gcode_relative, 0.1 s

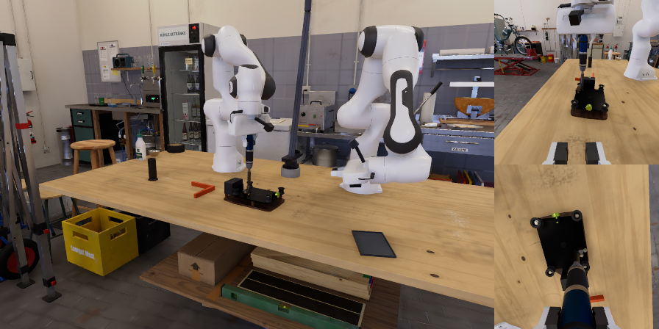R 459 -5 1010, 1 1 -100, 97 -24 0, 30. L 456 324 937, 9 -98 -15, -100 -9 0, 16. Camera 1516 540 1229, -86 -45 -25, -47 88 0

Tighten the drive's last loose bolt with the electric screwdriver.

T1 G91 G1 X0.0 Y0.0 Z1.1 A0.0 B0.0 C0.0 S0.0
